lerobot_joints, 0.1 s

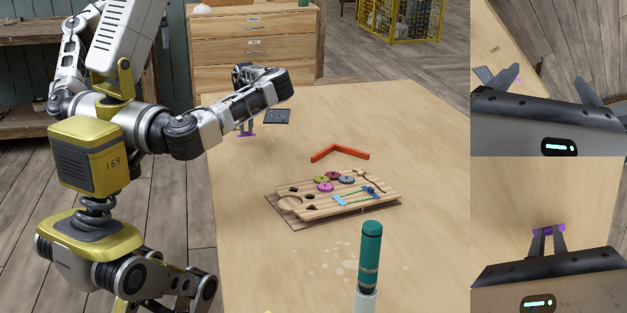R joints 104 22 -107 79 -75 82 14, 507 -93 42, 0 0 -100, -65 76 0, 17. L joints 131 33 -106 57 -65 115 -156, 492 282 312, 1 0 -100, -1 100 0, 110. Torso joints 229. Base. Camera -767 -951 691, 73 52 -43, 56 -82 -4
{"right_j1.pos": 104.2, "right_j2.pos": 21.8, "right_j3.pos": -106.5, "right_j4.pos": 79.3, "right_j5.pos": -74.7, "right_j6.pos": 81.9, "right_j7.pos": 13.8, "right_grip.pos": 15, "left_j1.pos": 131.4, "left_j2.pos": 33.4, "left_j3.pos": -105.9, "left_j4.pos": 56.5, "left_j5.pos": -65.1, "left_j6.pos": 115.3, "left_j7.pos": -156.0, "left_grip.pos": 100, "t1.pos": 229.1, "forward.pos": 0.0, "left.pos": 0.0, "turn_left.pos": 0.0}

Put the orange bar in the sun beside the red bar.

{"right_j1.pos": 107.5, "right_j2.pos": 27.4, "right_j3.pos": -106.5, "right_j4.pos": 84.5, "right_j5.pos": -73.6, "right_j6.pos": 83.7, "right_j7.pos": 21.8, "right_grip.pos": 11, "left_j1.pos": 131.5, "left_j2.pos": 33.4, "left_j3.pos": -105.9, "left_j4.pos": 56.5, "left_j5.pos": -65.1, "left_j6.pos": 115.3, "left_j7.pos": -156.0, "left_grip.pos": 100, "t1.pos": 229.1, "forward.pos": 0.0, "left.pos": 0.0, "turn_left.pos": 0.0}
